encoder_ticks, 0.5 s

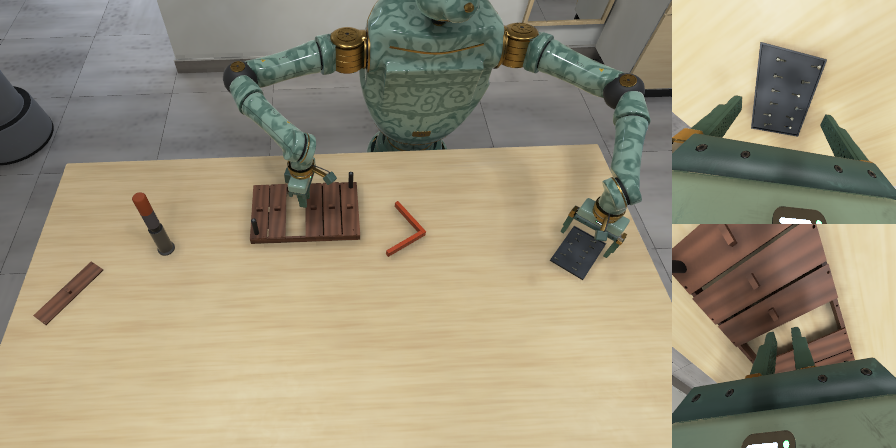R joints 105 75 -94 115 -125 104 -69, 461 -375 80, 0 0 -100, 97 -25 0, 22. L joints 112 48 -111 71 -108 92 -48, 616 377 62, 0 0 -100, -67 -74 0, 110. Torso joints 196. Base. Camera 1332 -298 1190, -58 1 -82, 3 100 -1
3240,2904,976,3356,630,3232,1268,22,3323,2591,790,2857,823,3092,1498,110,196,0,0,2048

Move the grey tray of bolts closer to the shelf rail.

3240,2904,976,3356,630,3232,1268,22,3262,2581,800,2837,824,3032,1526,110,196,0,0,2048
